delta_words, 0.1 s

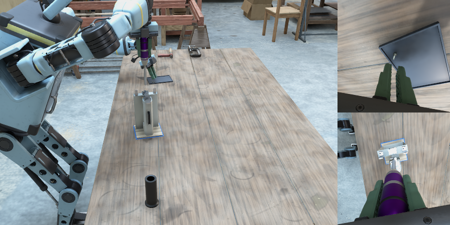R -106 454 1318, -1 100 2, 98 1 22, 31. L -98 789 1852, 34 92 -17, 45 0 89, 10. Base. Camera 831, -1 49 87, 100 1 0

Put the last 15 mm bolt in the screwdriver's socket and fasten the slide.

R left 17 up 9 away 38 tipaway 0 close 31 L down 1 open 1 B500500500
